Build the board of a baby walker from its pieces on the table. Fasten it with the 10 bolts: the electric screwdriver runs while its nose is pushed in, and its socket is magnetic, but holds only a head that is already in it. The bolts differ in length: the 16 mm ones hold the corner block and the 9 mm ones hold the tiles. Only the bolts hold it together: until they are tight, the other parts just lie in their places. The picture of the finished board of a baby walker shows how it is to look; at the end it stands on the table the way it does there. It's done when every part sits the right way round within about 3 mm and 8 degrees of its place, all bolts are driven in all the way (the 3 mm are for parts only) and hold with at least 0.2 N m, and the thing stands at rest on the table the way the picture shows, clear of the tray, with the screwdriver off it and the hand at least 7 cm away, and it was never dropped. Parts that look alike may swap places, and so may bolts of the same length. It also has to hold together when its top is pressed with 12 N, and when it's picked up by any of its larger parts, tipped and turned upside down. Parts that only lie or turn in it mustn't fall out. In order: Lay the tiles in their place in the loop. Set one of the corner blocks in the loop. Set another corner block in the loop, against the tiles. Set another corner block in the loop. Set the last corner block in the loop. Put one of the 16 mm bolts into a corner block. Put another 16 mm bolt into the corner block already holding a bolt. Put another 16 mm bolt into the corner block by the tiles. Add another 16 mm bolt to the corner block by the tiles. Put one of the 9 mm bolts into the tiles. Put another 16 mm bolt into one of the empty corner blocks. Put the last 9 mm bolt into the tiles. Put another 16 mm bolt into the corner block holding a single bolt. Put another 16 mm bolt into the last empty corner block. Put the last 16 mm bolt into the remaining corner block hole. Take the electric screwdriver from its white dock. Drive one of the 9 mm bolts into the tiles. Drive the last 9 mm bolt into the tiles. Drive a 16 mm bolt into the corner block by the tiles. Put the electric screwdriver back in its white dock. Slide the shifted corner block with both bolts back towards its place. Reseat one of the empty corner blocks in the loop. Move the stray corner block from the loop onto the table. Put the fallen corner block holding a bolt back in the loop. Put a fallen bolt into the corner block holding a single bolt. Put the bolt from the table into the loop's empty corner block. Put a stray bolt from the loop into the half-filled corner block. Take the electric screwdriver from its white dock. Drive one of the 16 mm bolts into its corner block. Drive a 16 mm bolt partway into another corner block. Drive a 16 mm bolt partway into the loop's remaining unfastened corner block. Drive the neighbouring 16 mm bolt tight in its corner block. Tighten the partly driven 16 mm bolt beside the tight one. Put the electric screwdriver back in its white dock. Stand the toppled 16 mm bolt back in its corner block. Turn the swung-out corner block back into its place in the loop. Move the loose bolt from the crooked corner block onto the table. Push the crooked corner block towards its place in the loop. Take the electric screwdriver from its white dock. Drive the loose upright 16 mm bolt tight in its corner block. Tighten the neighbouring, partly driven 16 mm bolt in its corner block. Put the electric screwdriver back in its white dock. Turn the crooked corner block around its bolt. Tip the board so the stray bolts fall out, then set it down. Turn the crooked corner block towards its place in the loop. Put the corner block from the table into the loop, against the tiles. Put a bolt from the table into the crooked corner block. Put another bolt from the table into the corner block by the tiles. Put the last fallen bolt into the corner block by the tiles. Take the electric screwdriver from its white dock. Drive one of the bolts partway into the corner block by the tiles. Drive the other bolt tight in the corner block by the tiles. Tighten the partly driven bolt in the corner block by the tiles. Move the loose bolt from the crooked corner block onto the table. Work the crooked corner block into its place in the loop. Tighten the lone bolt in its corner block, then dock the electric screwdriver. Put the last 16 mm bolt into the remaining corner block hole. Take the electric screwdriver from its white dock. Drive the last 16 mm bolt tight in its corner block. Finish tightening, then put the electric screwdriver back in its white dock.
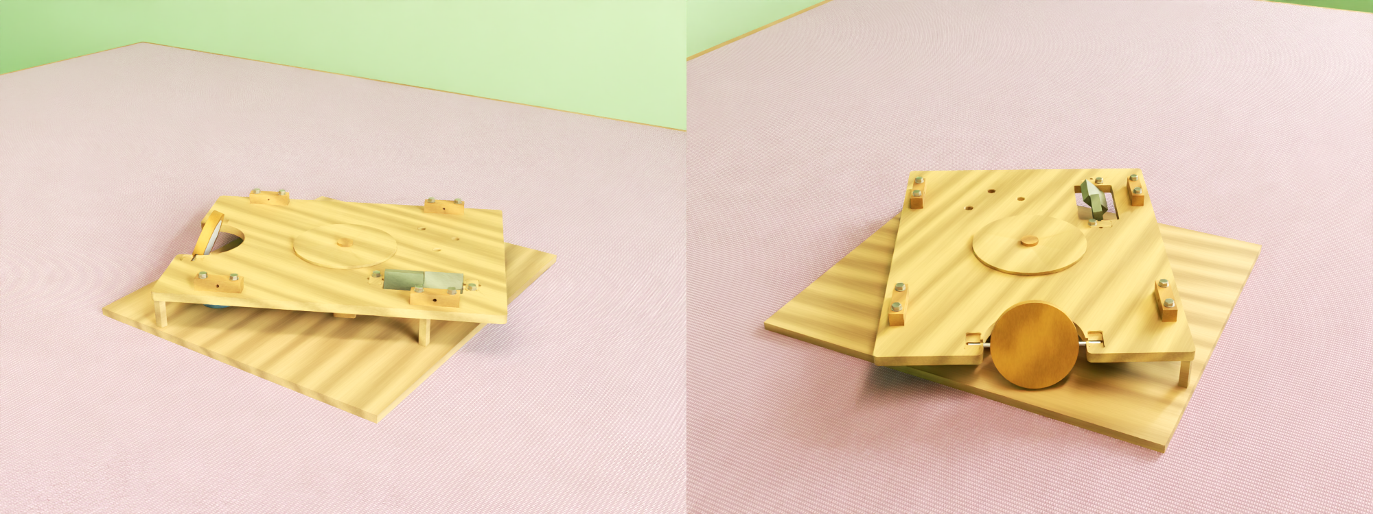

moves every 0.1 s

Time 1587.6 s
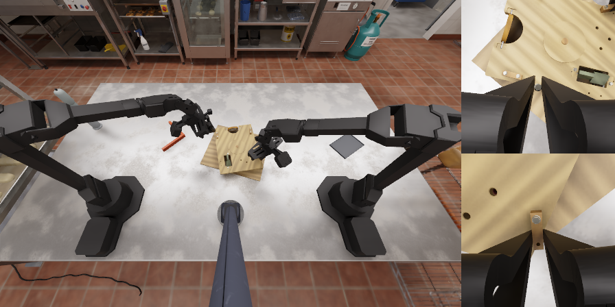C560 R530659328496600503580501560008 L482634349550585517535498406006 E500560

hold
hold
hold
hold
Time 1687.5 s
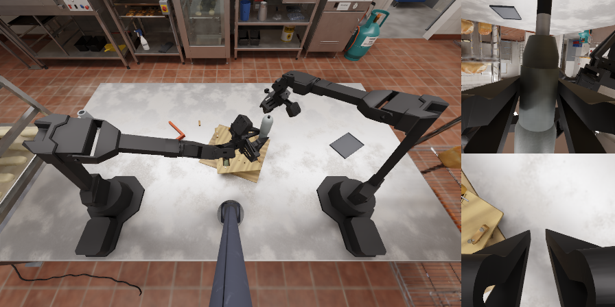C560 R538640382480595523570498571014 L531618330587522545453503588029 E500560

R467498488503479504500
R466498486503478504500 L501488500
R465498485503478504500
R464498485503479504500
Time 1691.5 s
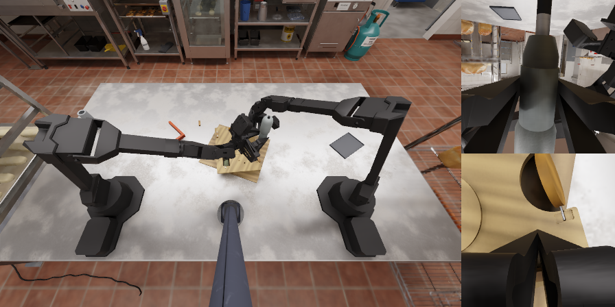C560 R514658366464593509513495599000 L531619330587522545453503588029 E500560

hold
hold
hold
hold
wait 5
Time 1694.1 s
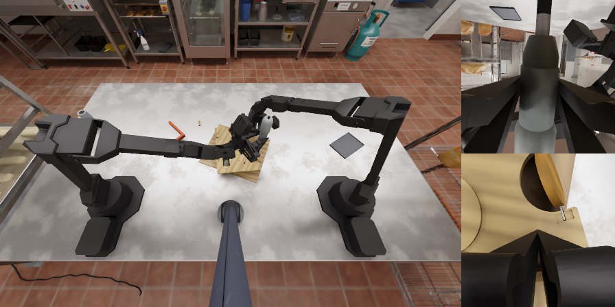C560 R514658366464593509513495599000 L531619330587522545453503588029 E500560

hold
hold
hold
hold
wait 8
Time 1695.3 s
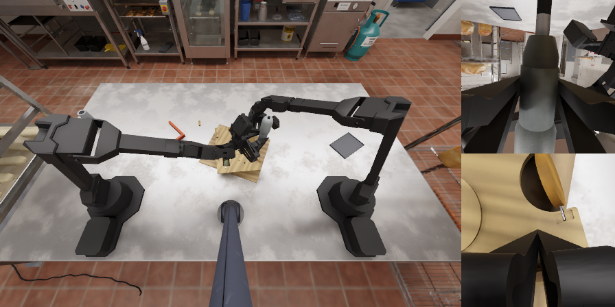C560 R514658366464593509513495599000 L531619330587522545453503588029 E500560

hold
hold
hold
hold
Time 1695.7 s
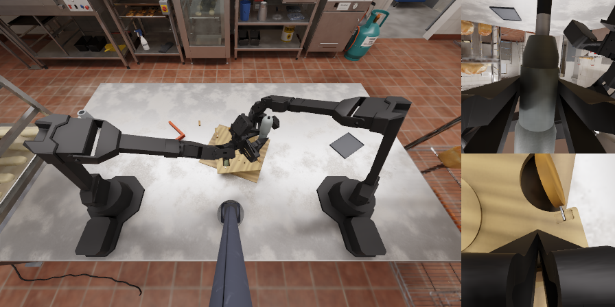C560 R514658366464593509513495599000 L531619330587522545453503588029 E500560

hold
hold
hold
hold
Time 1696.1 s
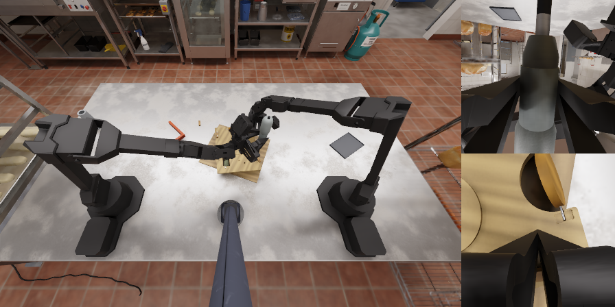C560 R514658366464593509513495599000 L531619330587522545453503588029 E500560

hold
hold
hold
hold
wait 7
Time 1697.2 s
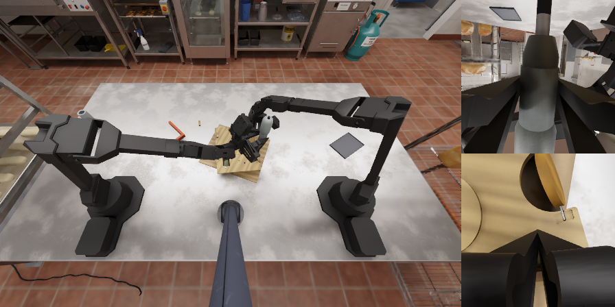C560 R514658366464593509513495599000 L531619330587522545453503588029 E500560

hold
hold
hold
hold
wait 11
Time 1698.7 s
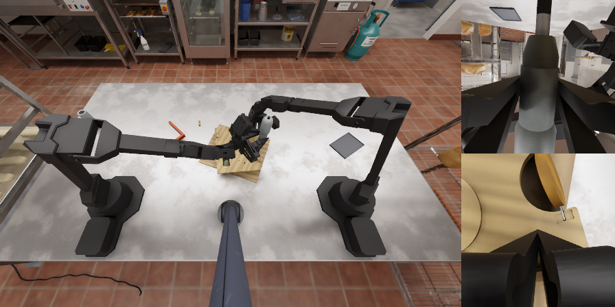C560 R514658366464593509513495599000 L531619330587522545453503588029 E500560

hold
hold
hold
L501486501
L500490502
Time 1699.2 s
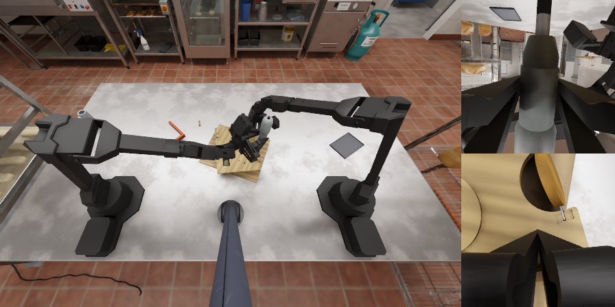C560 R514658366464593509513495599000 L531619330587522545454503588029 E500560

L499494503
L499498504
L500499504
L501497504
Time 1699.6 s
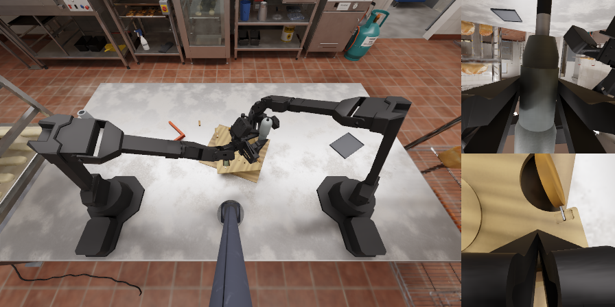C560 R514658366464593509513495599000 L531622330587522544454504589029 E500560

L501495503
L500493502
L500492502
L500491502
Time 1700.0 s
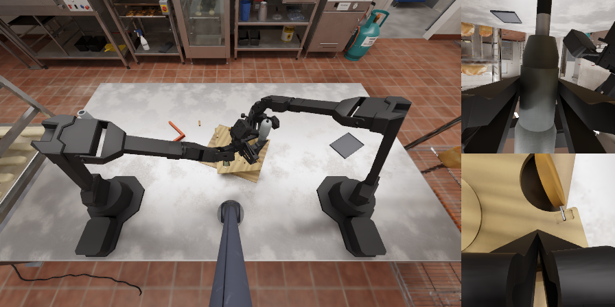C560 R514658366464593509513495599000 L531623330587522545454504589029 E500560

L500491502
L500491501
hold
L500490501
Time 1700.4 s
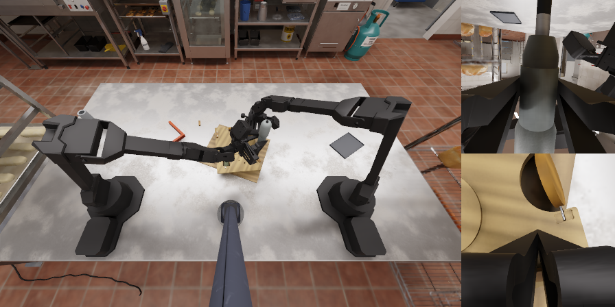C560 R514658366464593509513495599000 L531624330587522545454503588029 E500560

L500490501
hold
L501490501
L501490501
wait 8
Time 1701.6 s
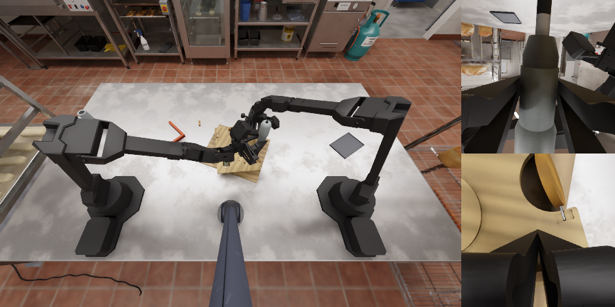C560 R514658366464593509513495599000 L531624330587521545453503588029 E500560

hold
hold
hold
hold
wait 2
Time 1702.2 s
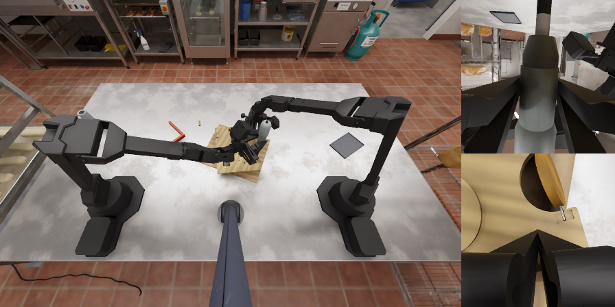C560 R514658366464593509513495599000 L531624330587521545453504588029 E500560

hold
hold
hold
hold
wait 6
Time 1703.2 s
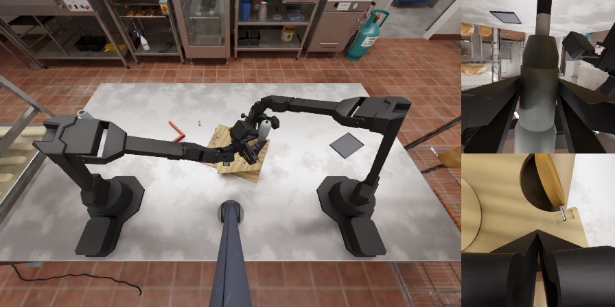C560 R514658366464593509513495599000 L531624330587521545453504588029 E500560

hold
hold
hold
hold
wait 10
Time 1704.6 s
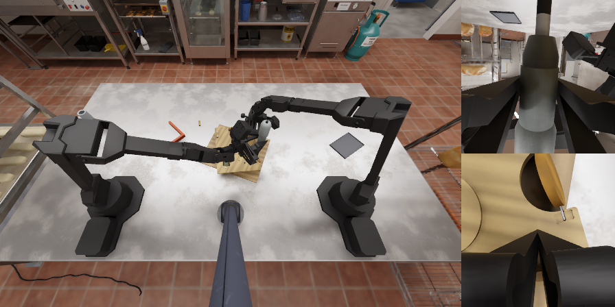C560 R514658366464593509513495599000 L531624330587521545453503588029 E500560

hold
L500493501501500498500
L499497501500500499500
L499501501500500500500
L498505501
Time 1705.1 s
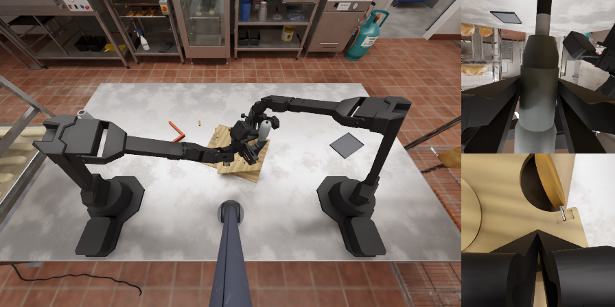C560 R514658366464593509513495599000 L531624330587521545454503589029 E500560

L498510500499500501500
L497513500499500502500
L497514499
hold
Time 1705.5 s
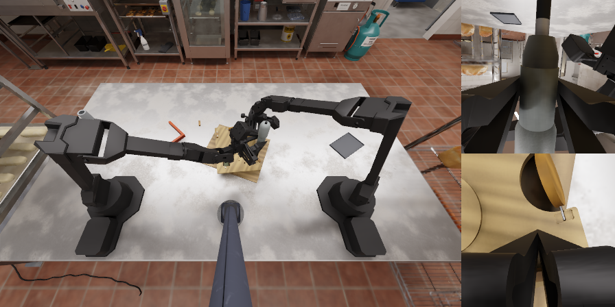C560 R514658366464593509513495599000 L531625331587521545453504588029 E500560

L499509499499500502500
L501506498500500502500
L502505498
hold
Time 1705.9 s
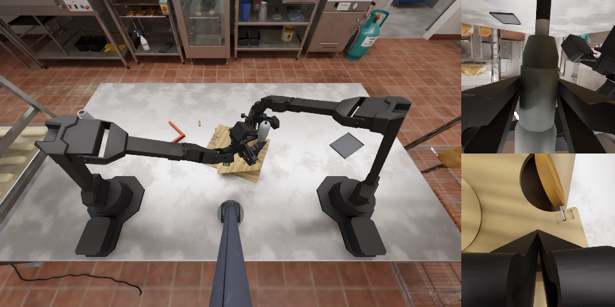C560 R514658366464593509513495599000 L531625330587521545453503588029 E500560

hold
L502505499
hold
hold
hold
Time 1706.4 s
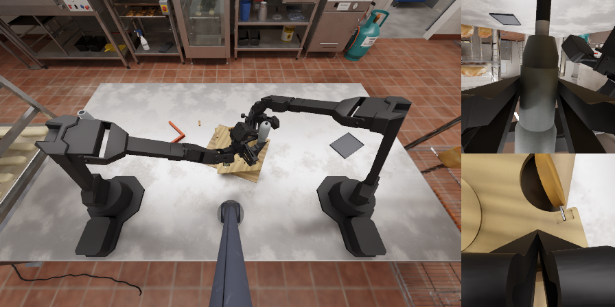C560 R514658366464593509513495599000 L531626330587521545453503588029 E500560

hold
hold
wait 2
L501497500499500499500
L500483500500500497500
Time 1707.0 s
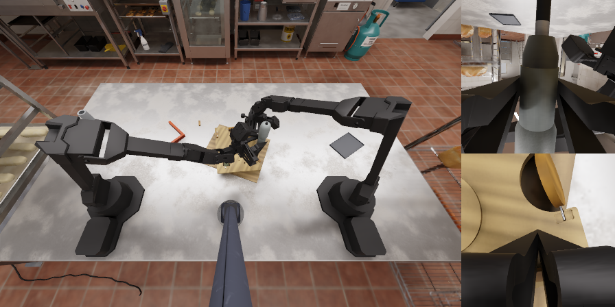C560 R514658366464593509513495599000 L531626330587521545453503588029 E500560

L500474500501500495500
L500469500501500494500
L501469500501500494500
L501469500
L502474500501499495500
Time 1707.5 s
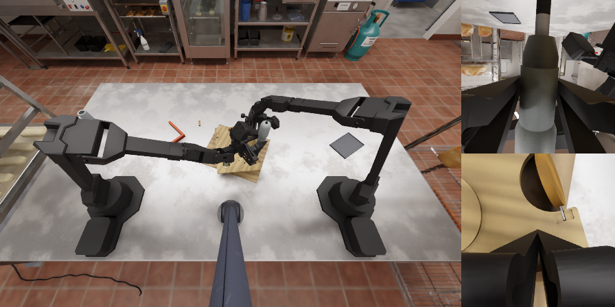C560 R514658366464593509513495599000 L531625330587521545453503588029 E500560

L502482500501497496500
L503486500502494497500
L504486499502491497500
L504486500502487497500
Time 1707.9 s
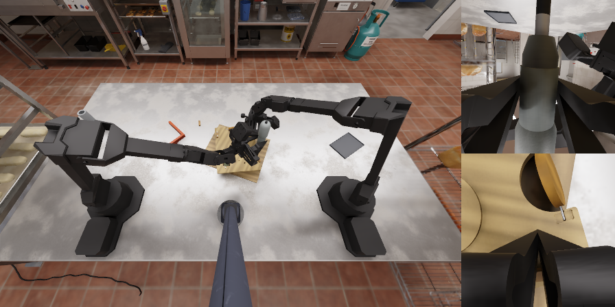C560 R514658366464593509513495599000 L531624330584521550449502586029 E500560

L503486502500482496500
L502487504499479496500
L502487505499478495500
L501487505499477495500
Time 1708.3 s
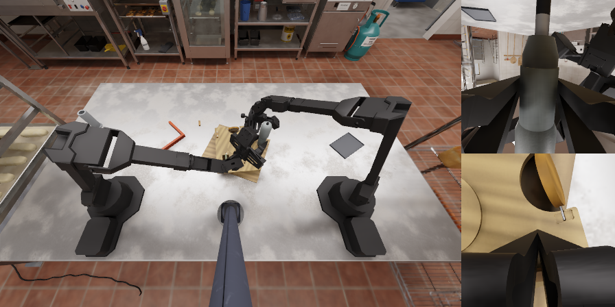C560 R514658366464593509513495599000 L532624330573520565433501575029 E500560

L500487505499477495500
L500487506498477495500
L499487506498477495500
L499488504499481495500
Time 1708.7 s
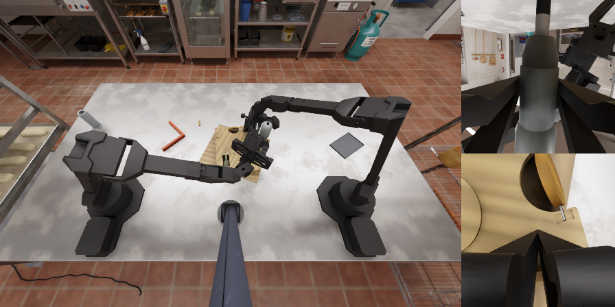C560 R514658366464593509513495599000 L531624331555520581417501556029 E500560

L499488503499487495500
hold
hold
hold
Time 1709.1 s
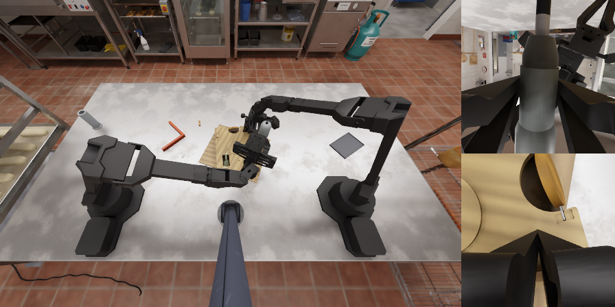C560 R514658366464593509513495599000 L531624332547520586412503547029 E500560

hold
hold
hold
hold
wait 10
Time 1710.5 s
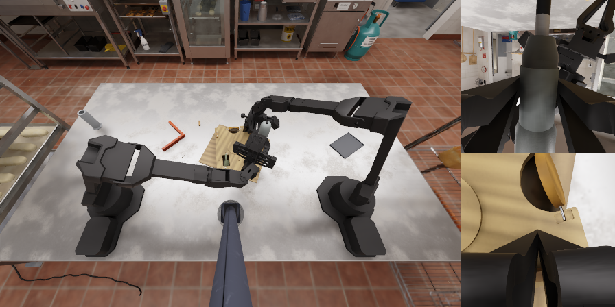C560 R514658366464593509513495599000 L531624332546520586412503547029 E500560

hold
hold
hold
hold
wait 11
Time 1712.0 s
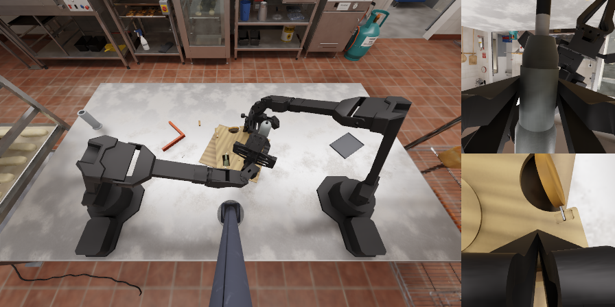C560 R514658366464593509513495599000 L531624332546520586412503547029 E500560

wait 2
L501482500501500496500
L500470500501500494500
L500460500501500493500
L500454500502500492500
L500450500
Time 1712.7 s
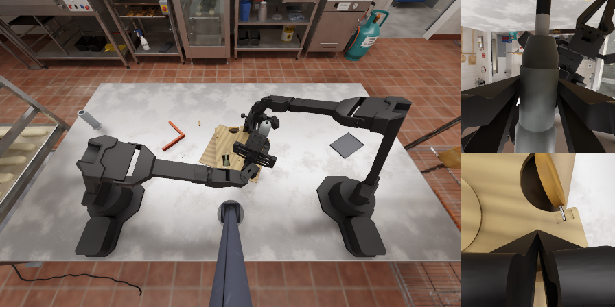C560 R514658366464593509513495599000 L531624332546521586411503546029 E500560

L501446499503501491500
L500442499
L499442499503501491500
L498449500502500493500
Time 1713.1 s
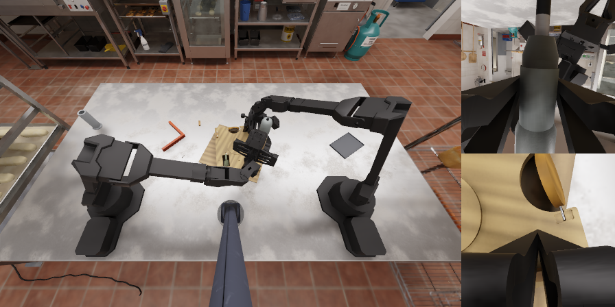C560 R514658366464593509513495599000 L531619332547519586412504547029 E500560

L498455499
L498456499
L497454500
L497453500
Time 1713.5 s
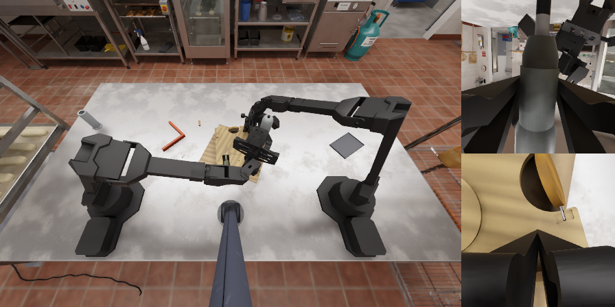C560 R514658366464593509513495599000 L531617332546520586412503547029 E500560

hold
hold
hold
L498463500501500493500
hold
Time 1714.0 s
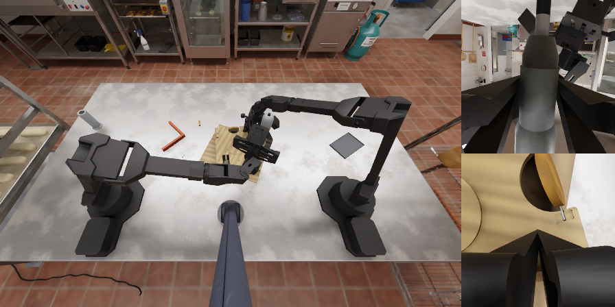C560 R514658366464593509513495599000 L531615332546520586412503547029 E500560

hold
hold
hold
hold
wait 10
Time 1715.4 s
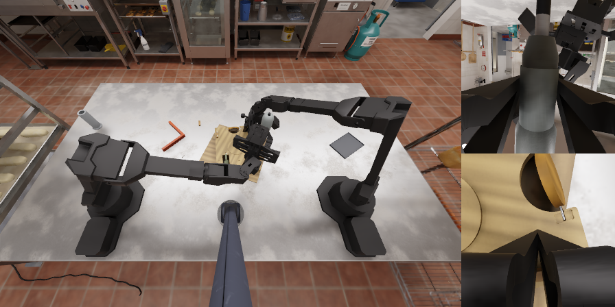C560 R514658366464593509513495599000 L531614332546520586412503547029 E500560

hold
hold
hold
hold
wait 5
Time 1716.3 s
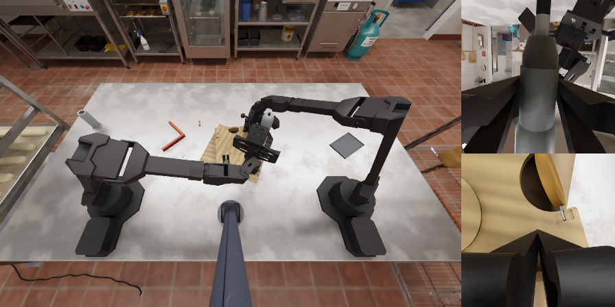C560 R514658366464593509513495599000 L531614332547520586412503547029 E500560

hold
hold
hold
hold
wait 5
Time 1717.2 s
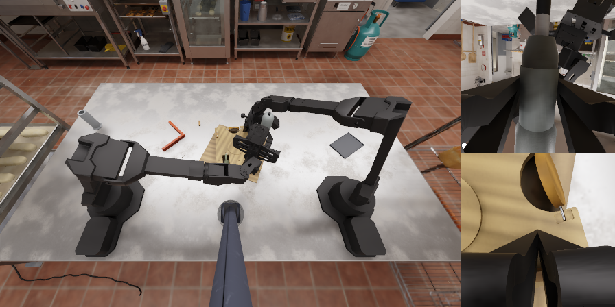C560 R514658366464593509513495599000 L531614332547519586412503547029 E500560

hold
hold
hold
hold
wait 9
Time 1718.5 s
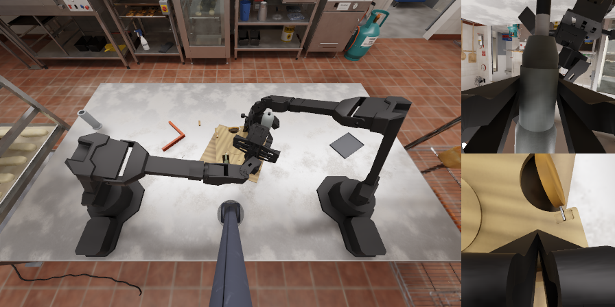C560 R514658366464593509513495599000 L531614332547519586412504547029 E500560

hold
hold
hold
hold
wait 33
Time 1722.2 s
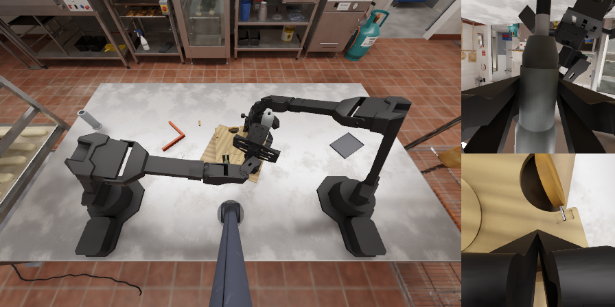C560 R514658366464593509513495599000 L531613332547519586412504547029 E500560

hold
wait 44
R500501499500500500500
R497491503501500502500
R495481504502500503500
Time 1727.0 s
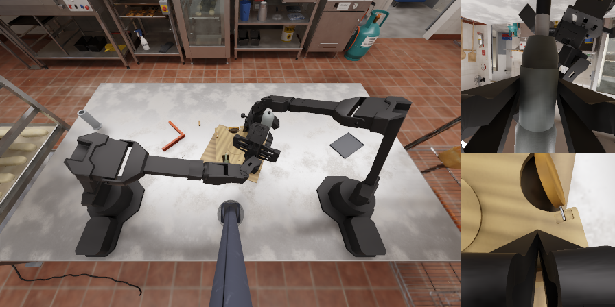C560 R514658366464593509513495599000 L531613332547519586412504547029 E500560

R494470505503500504500
R495458503503499505500
R497448500502498508500
R504451494500497512500
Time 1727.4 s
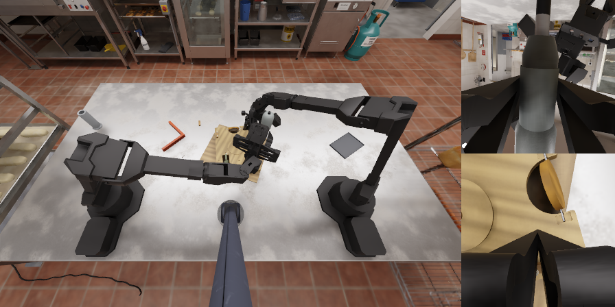C560 R513651365462592508511496599000 L531613332547519586412504547029 E500560

R512467488497495516500
R522483484496496519500 L498465501
R526492485497498521500 L497458502502501493500
R529493489499503522500 L497454511
